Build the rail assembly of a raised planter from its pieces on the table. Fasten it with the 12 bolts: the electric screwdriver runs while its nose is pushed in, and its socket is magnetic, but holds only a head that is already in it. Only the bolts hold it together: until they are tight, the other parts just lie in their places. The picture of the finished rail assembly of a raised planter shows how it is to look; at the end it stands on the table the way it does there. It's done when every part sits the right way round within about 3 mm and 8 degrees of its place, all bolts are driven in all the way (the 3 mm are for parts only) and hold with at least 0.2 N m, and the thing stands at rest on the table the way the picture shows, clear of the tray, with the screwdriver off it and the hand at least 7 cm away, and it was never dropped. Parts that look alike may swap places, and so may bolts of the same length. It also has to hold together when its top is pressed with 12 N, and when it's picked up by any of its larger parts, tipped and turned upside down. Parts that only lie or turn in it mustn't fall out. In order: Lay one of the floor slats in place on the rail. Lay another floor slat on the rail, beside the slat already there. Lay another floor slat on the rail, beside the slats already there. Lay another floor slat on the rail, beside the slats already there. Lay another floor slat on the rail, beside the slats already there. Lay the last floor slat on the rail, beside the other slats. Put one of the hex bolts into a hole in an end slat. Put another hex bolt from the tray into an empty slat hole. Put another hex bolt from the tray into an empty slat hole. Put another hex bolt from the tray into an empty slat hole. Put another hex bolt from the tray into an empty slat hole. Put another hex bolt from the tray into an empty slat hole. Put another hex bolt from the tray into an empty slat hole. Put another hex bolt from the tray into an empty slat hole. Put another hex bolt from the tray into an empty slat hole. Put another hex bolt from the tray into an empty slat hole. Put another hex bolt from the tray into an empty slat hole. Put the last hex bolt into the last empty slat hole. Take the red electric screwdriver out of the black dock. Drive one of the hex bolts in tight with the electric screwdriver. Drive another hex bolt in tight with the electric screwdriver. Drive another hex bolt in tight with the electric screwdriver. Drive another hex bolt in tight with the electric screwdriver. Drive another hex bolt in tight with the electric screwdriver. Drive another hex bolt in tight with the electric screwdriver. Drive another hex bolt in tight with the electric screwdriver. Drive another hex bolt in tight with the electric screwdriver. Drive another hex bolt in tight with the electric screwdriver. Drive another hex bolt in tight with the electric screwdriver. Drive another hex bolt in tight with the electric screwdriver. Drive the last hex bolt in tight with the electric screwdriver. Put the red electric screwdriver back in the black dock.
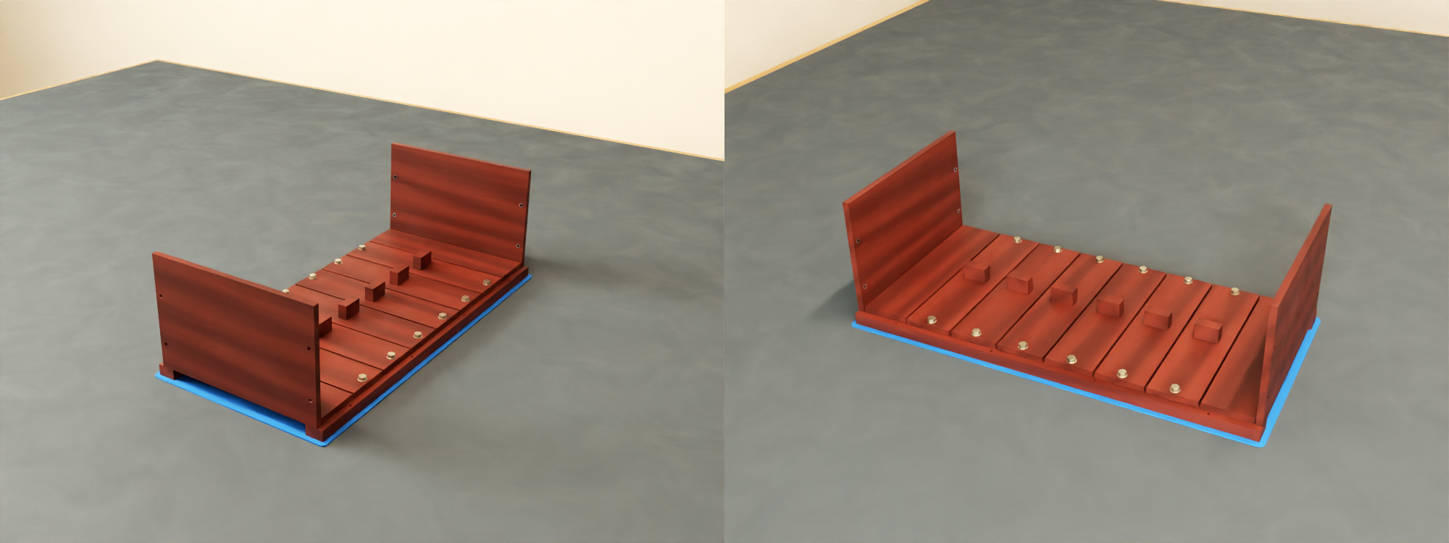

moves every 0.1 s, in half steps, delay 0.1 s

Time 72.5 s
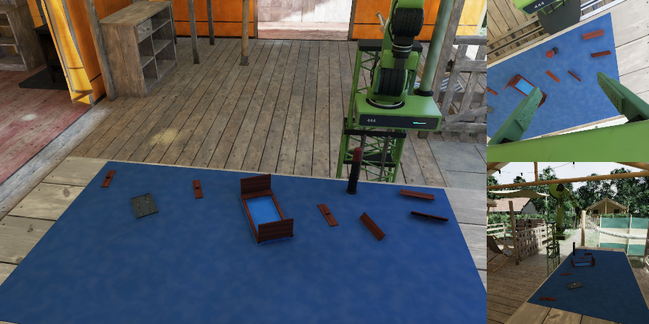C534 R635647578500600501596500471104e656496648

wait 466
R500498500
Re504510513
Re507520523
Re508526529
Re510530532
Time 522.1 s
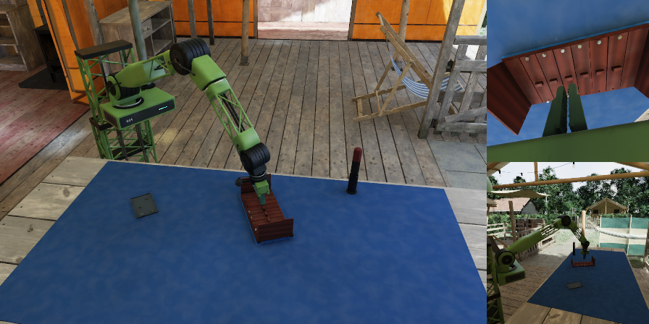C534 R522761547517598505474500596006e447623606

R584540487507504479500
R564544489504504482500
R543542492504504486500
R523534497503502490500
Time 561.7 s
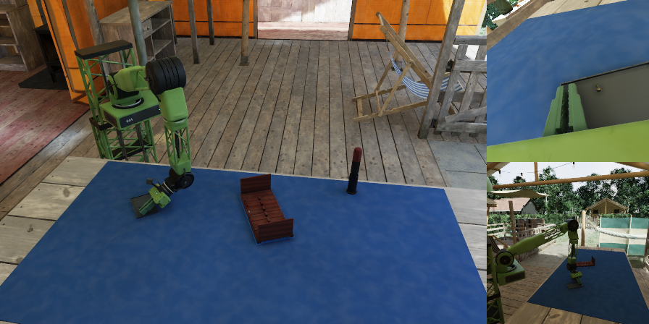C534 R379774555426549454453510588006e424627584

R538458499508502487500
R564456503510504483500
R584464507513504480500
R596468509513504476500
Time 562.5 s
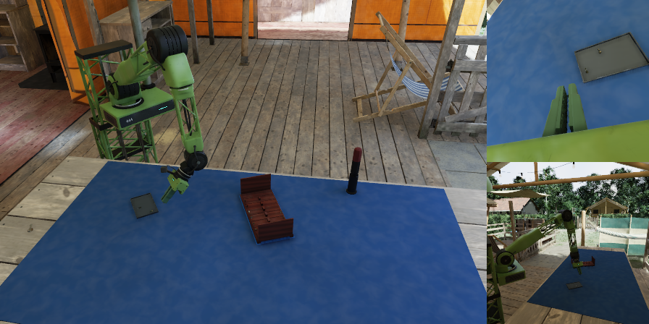C534 R411760557441574469460507591006e427601603

R610488507513504476500
R610494505513504476500
R609494503512504473500
R611494503512504473500
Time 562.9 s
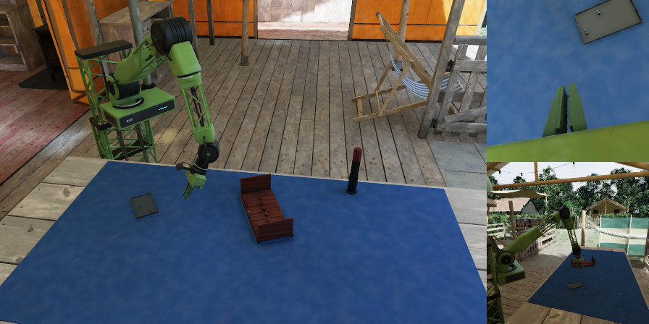C534 R438757558457588479464505593006e431598608

R612496507514504474500
R612498509514504474500
R610500507512504473500
R610500507512504473500
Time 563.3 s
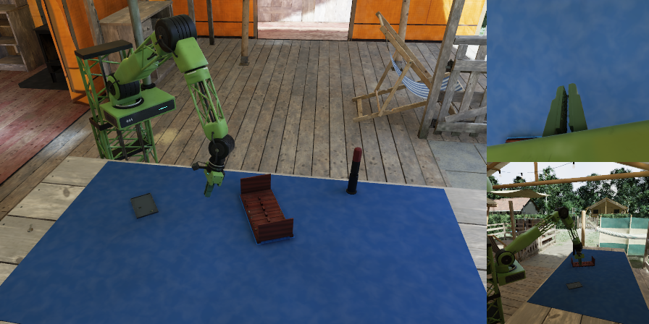C534 R463756560474596488468503595006e435599612

R608504507512504473500
R609508503510504473500
R611510501510504473500
R611512501510504473500
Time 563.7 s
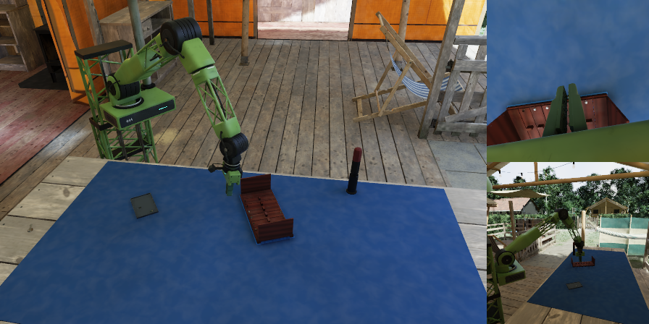C534 R484757561490599495471502596006e440604612

R611512503510504473500
R610516505510504473500
R608518507510504473500
R604526506510504473500
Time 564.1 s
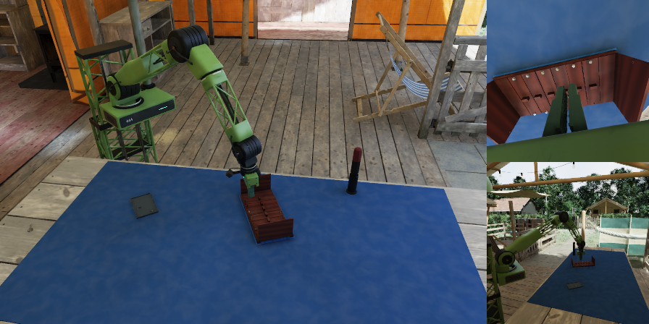C534 R511759561512599503474500597006e446612612

R598534507507504475500
R582540507505504478500
R560540506504502482500
R536536503504502486500
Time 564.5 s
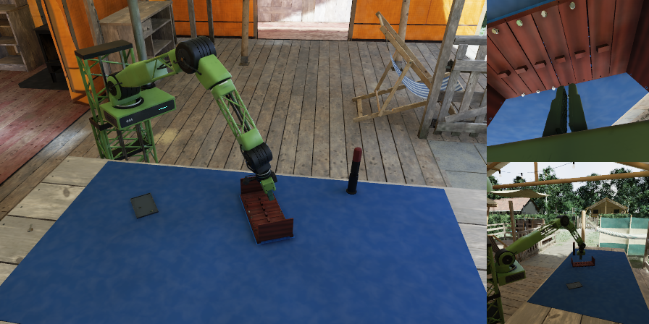C534 R527765563525597506476500597006e452623611

R516530500503502490500
R504520501
hold
hold
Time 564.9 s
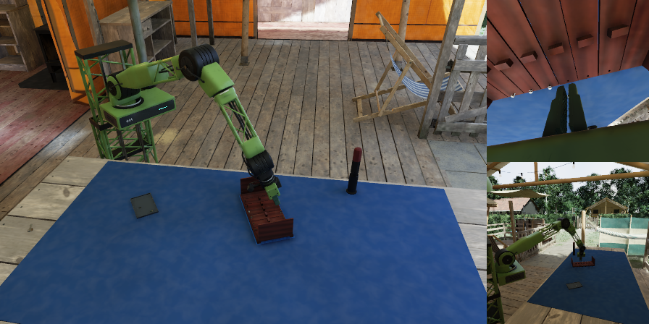C534 R531771563531595508477500597006e453627610

hold
hold
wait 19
R498504500
R496514501
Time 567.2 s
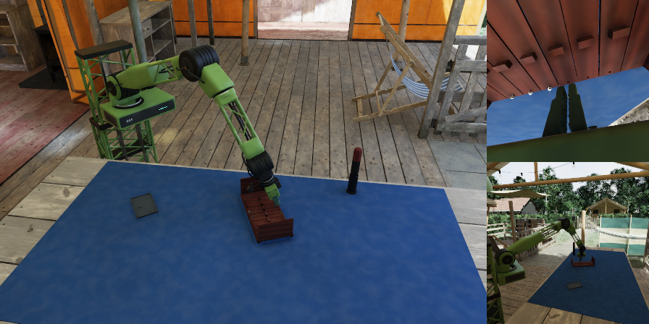C534 R531771563531595508477500597006e453627609

R494522501
R496520499
R498512500
R500508500
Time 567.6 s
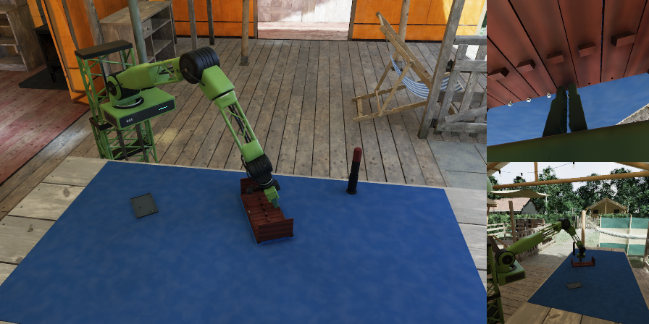C534 R530775563531595508477500597006e453629609

R500506500
R500506500
hold
hold
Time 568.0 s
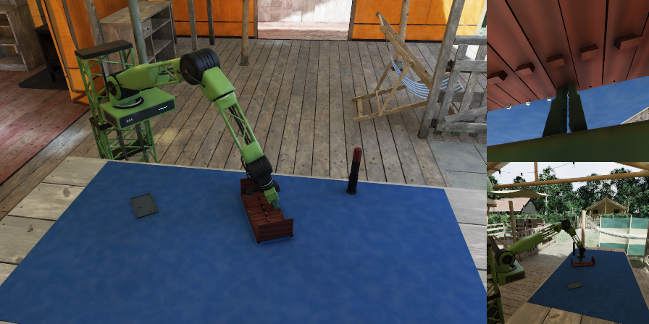C534 R530776563531595508477500597006e453630608

hold
hold
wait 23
R498498498500500500514
R498498498500500500505
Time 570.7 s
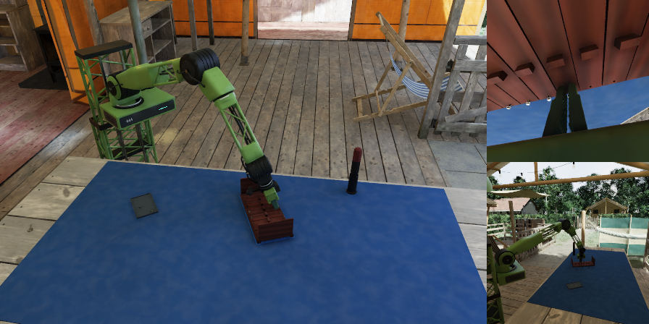C534 R530776563531595508477500597006e453630608

hold
R500500500
hold
hold
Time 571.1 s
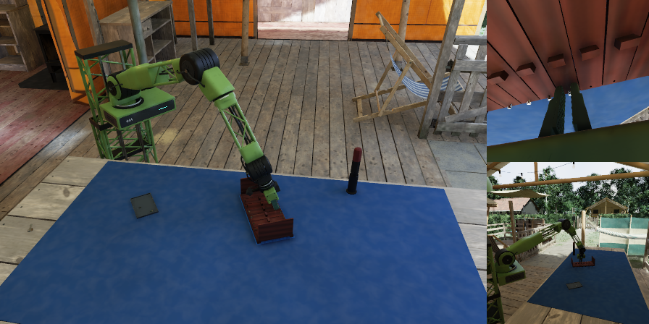C534 R529775563531595508477500597011e453630608

R500498500
R498488500500498502500
R490476501497498506500
R474466500496498512500
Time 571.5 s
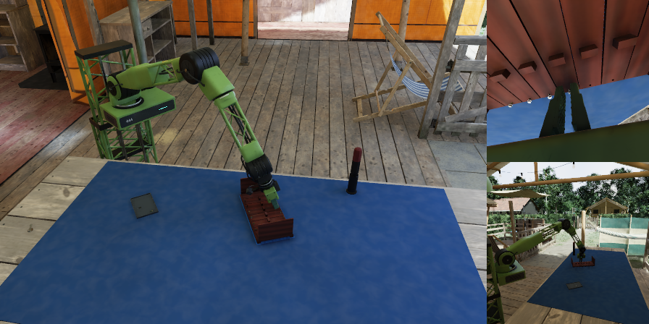C534 R529773563529595507476500597011e453628609

R454458500496496518513
R425458500495494524500
R405464503492494529500
R395472504492494531500
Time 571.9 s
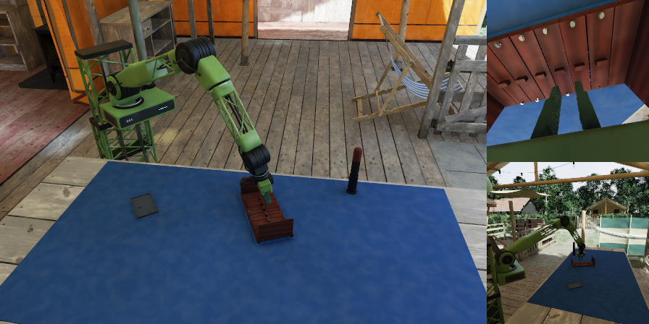C534 R511764563510599503472500596024e448616612

R391478501492494531500
R389482499489494533500
R389482499489494533500
R389484501490494531500
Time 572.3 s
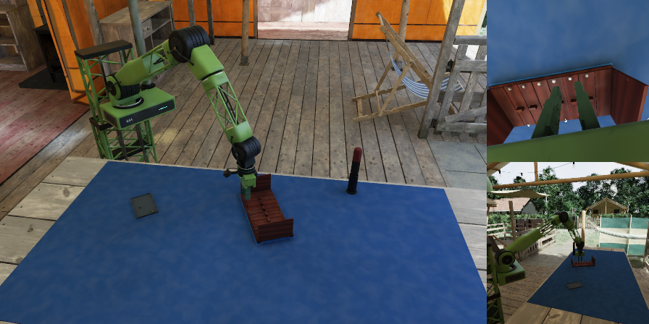C534 R487760563488599496468500595024e443607613

R389488499490494531500
R389490499490494531500
R387492497488492531500
R385490497488492531500
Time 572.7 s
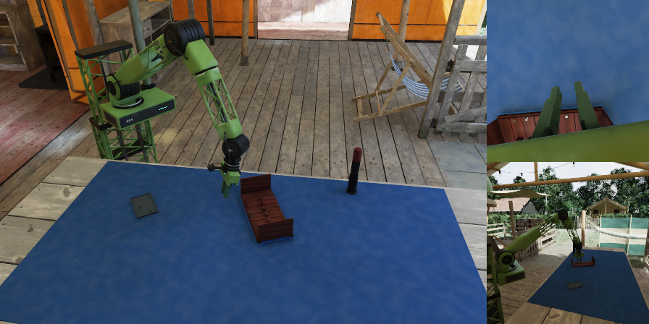C534 R466758563470595487463501593024e439602614

R387492501488494531500
R387500503488494531500
R387504503488494529500
R391506499488494529500
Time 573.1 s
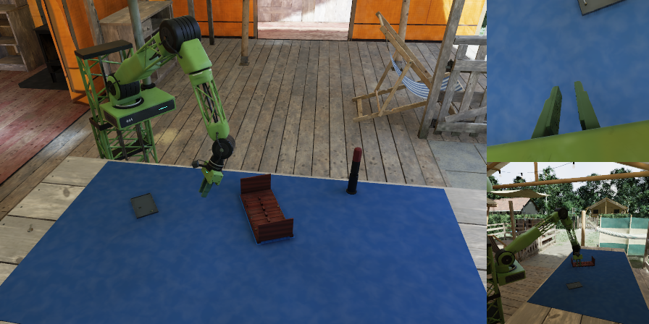C534 R442757563452585478459501591024e436600612

R393508498488494529500
R393512498486496528500
R392514495486496528500
R394518496486494528500
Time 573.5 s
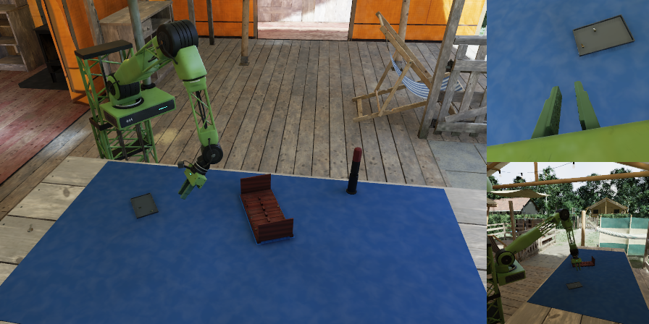C534 R416760562436569467455501589024e434604607

R395522498486494526500
R403528499489494525500
R418532497489496521500
R436534495490496517500
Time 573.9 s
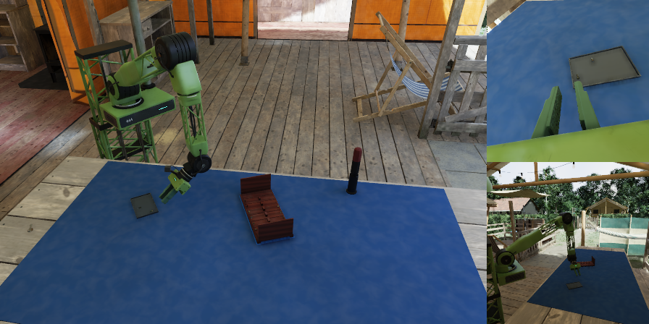C534 R399765561428557459451501587024e433615598

R454532496492496513500
R474528498495498509500
R484522500497500506500
R492510499
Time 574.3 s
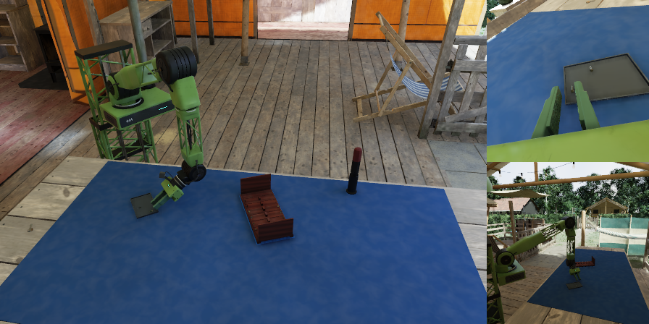C534 R391772561425549456450501587024e434624593

R496502499500500502500
hold
hold
hold
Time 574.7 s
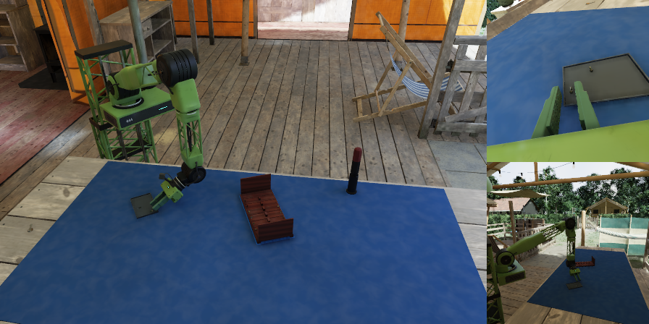C534 R391772561425549456450501587024e434625593

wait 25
R496502497498500498488
R489506494493498495500
R485508494489496492500
R486510496491496495500
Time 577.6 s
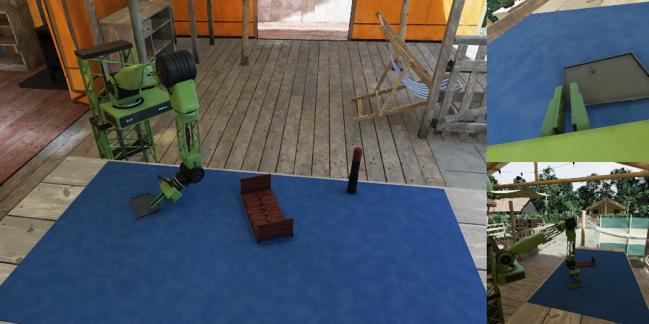C534 R389773560427549452449508585012e432626591

R492508497494498497500
R496510497
R500510500
R500510500
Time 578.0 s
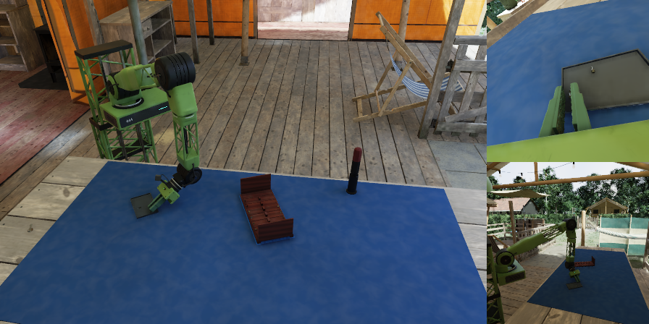C534 R388775559428549451448509585012e432628590

R500506500500500500488
hold
R500504502
hold
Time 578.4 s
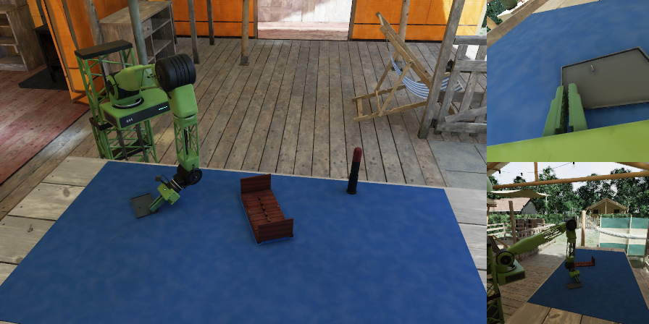C534 R388776559428549451448510585006e432629590

hold
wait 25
R502496500500500498500
R504484501503500494500
R520468501507500491500
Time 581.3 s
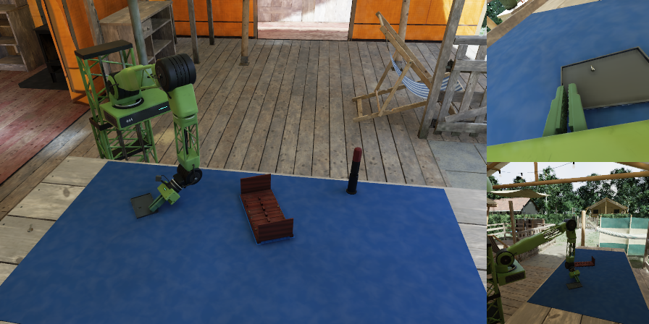C534 R388775559429550451448510585006e432626591

R542458502510500487500
R568456505513500482500
R588456508515502478500
R600462509517502476500
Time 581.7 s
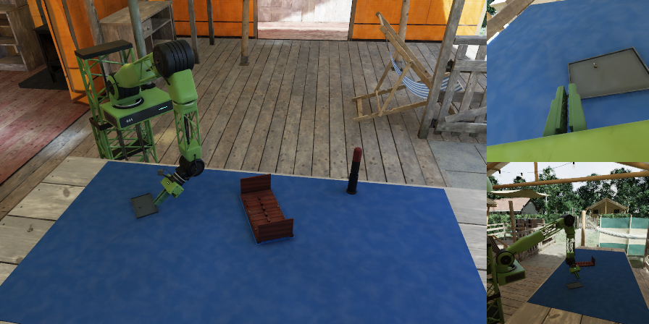C534 R402765560436563456450509586006e431610600

R606476508518500474500
R606484508518500474500
R607490513518500474500
R608490511518500474500
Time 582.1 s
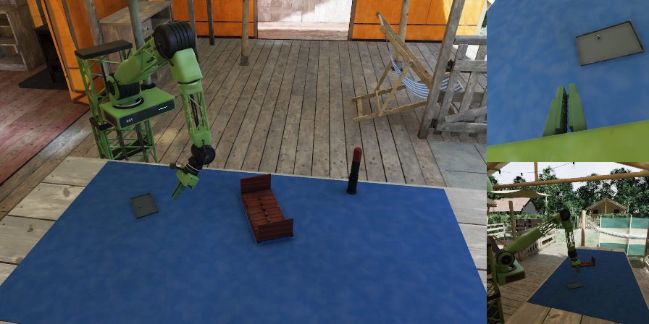C534 R422760562447577464451507587006e433600609

R608488509518500474500
R610490509518500474500
R614494511518500474500
R616498510518500474500
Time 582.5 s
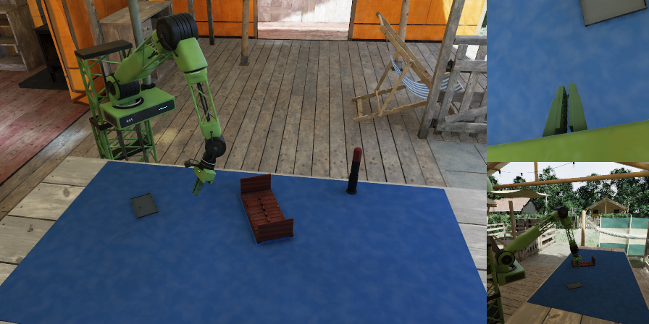C534 R446758565462589475452505588006e436597614

R618498510518500474500
R616498510516500474500
R612500509516500472500
R608502509518500472500
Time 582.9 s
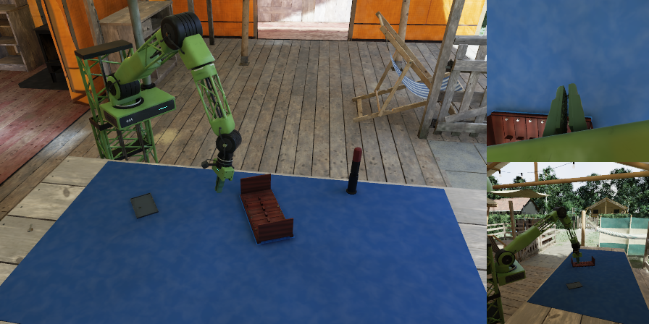C534 R474757567482598488453503588006e439598617

R608504509518500474500
R607510513516500474500
R607516514516500472500
R608522511516498472500
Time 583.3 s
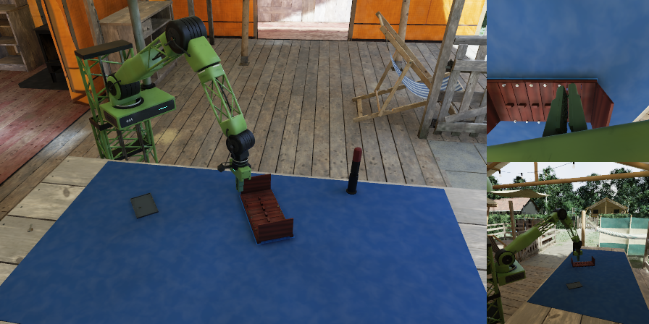C534 R497758569501600499453501588006e444604616

R610526507516498472500
R604532506516500474500
R596536509515500476500
R575540510513500480500
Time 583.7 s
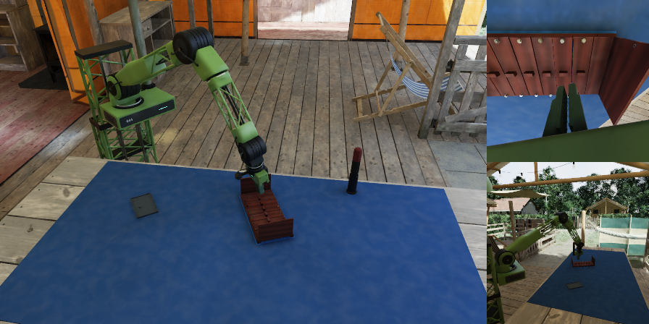C534 R520764571519598511452500588006e450616614

R555540508508500483500
R532534504506500489500
R514528504505500493500
R502516502
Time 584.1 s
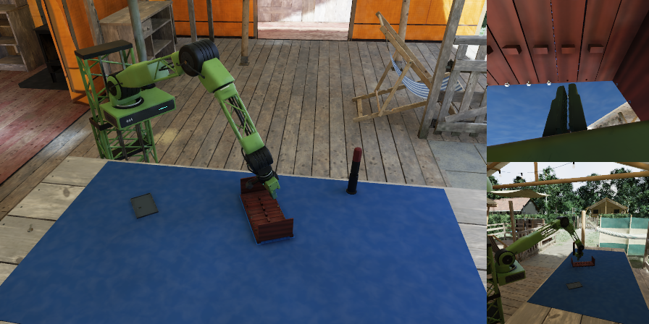C534 R528770572527595515452500588006e453624612

hold
hold
hold
hold
hold
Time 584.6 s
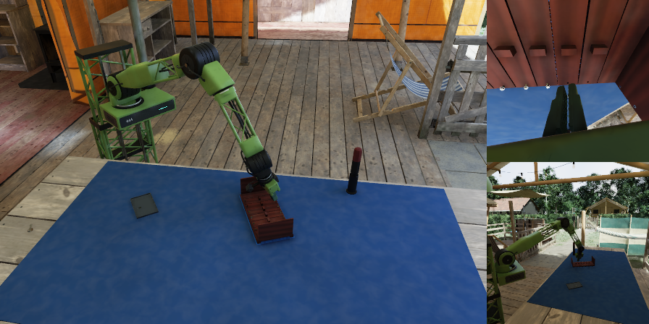C534 R528771572529595516452500588006e453625611

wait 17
R500504500
R498514498
R496520497
R498516500
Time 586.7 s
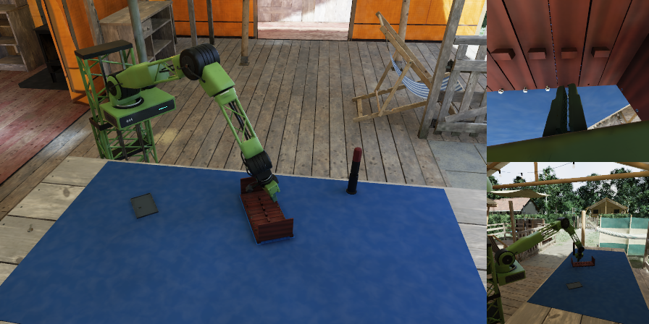C534 R527774572528595516452500588006e453627610

R500510500
R500506500
R500508500
R500508500500500500500
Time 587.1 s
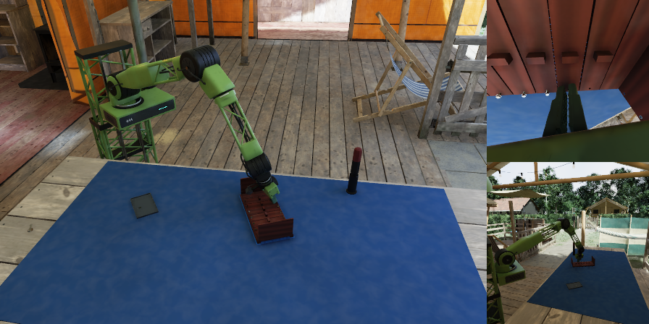C534 R527775572529594516452500588006e454628610

hold
hold
hold
hold
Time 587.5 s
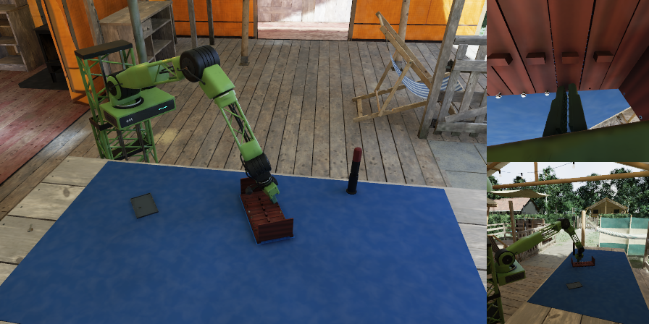C534 R527775572529594516452500588006e453628610

hold
R500506500
R500504498
R498502498
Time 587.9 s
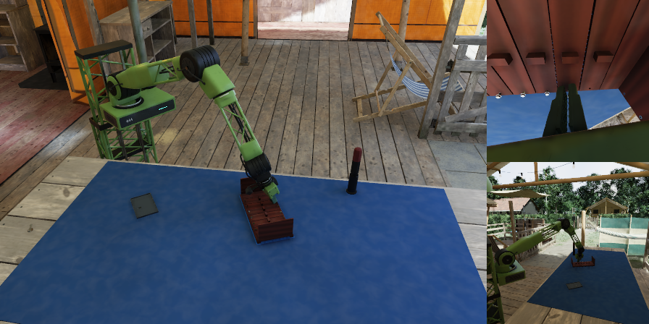C534 R527775572529594516452500588006e453628610

hold
R500504500
R500506500
R500504500
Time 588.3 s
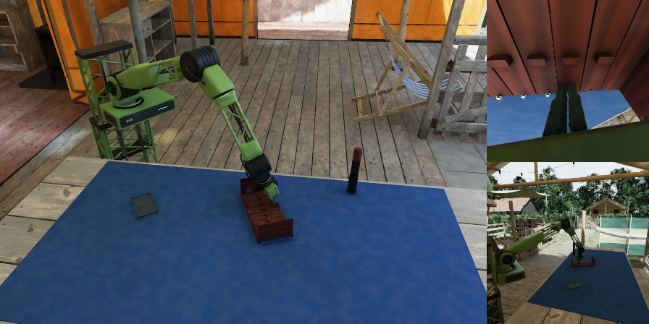C534 R527776572529594516452500588006e454628610

hold
hold
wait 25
R500498500500500500514
R500498500500500500505
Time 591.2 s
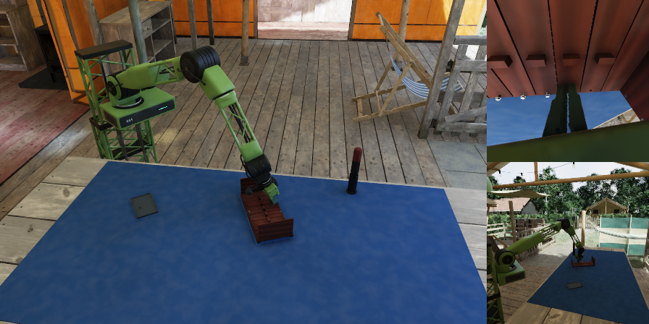C534 R527775572529594516452500588013e454628610

hold
hold
R500498500
R498488500498500502500
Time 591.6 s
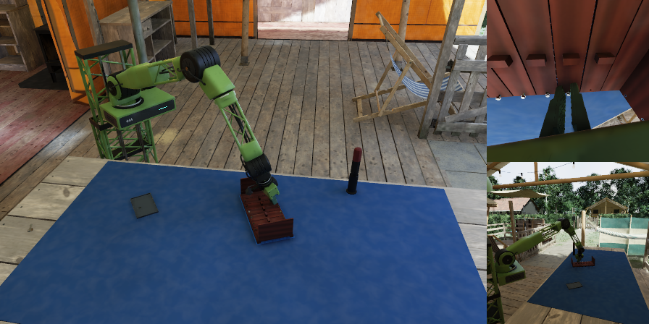C534 R527775572529594516452500588011e454628610

R490476499497500506500
R470462500494500511500
R448456499492500517513
R422456497489500521500
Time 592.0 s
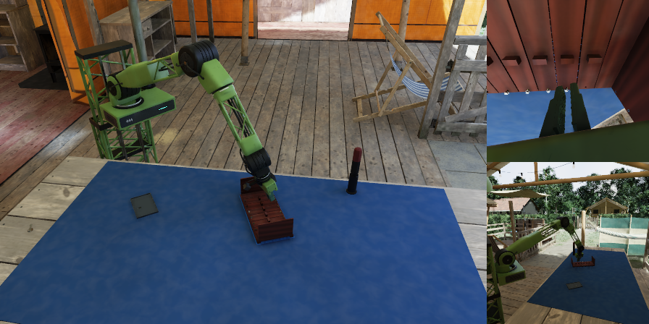C534 R521768571522597512452500588017e451620613

R404464495487500524500
R394472496486500526500
R393478500486500528500
R391480499486500528500
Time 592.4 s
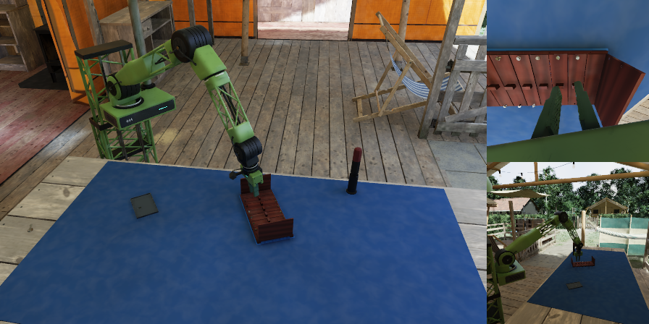C534 R499762571504600502453500588024e445607615

R391480499484500526500
R389486501484500526500
R389492499486500528500
R387496497486500528500
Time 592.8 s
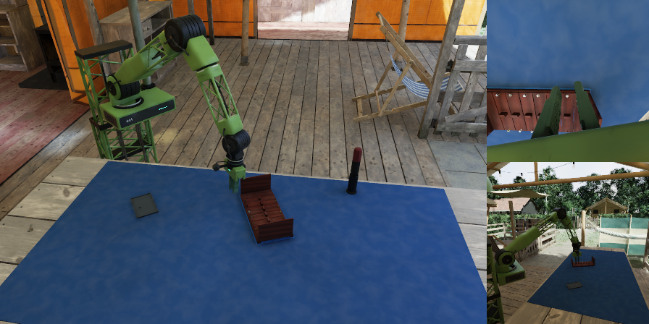C534 R476758571485598491453501588024e440599617

R388496495486500526500
R387496497486500526500
R385498499486500526500
R385498497486500526500
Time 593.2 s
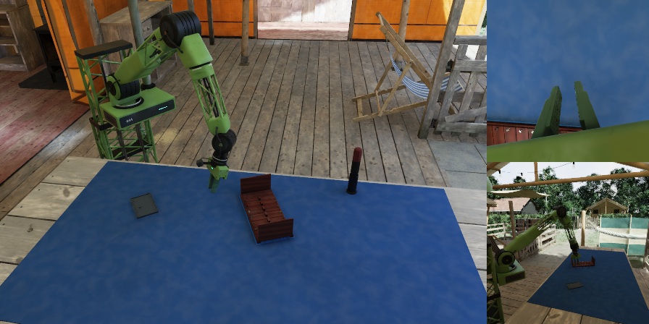C534 R449758571465592480452501588024e436595616

R388498493486500526500
R390500491486500526500
R390504495486500526500
R388508495486500526500
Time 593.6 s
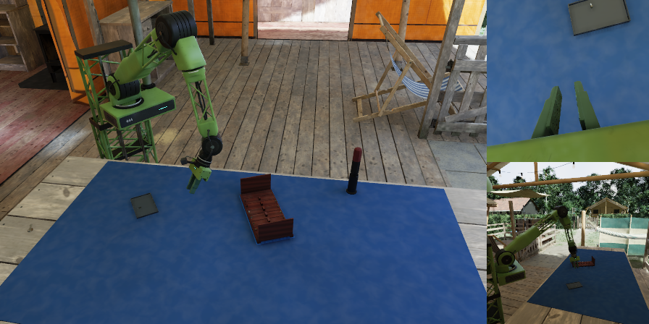C534 R425758569449581472452501588024e433596612

R388512495486500526500
R389512497486500526500
R391512499487500524500
R393516498487500524500
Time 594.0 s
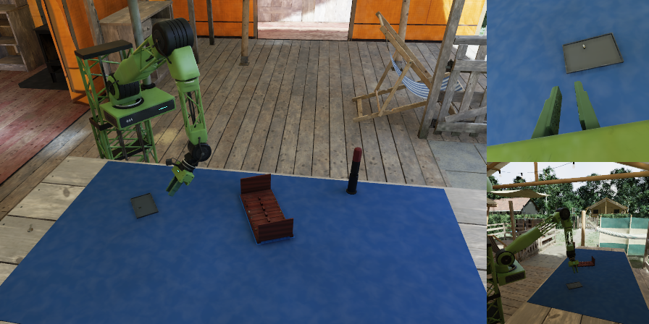C534 R402761569436568464452501588024e430602605

R394520494487502524500
R402524493487502522500
R416530493489500521500
R436534493492500517500
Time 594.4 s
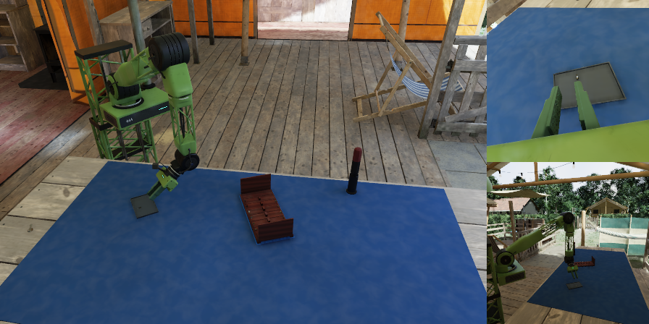C534 R382767567427554459452501588024e427614594

R454532496494500511500
R470526498495500507500
R484520500497500506500
hold
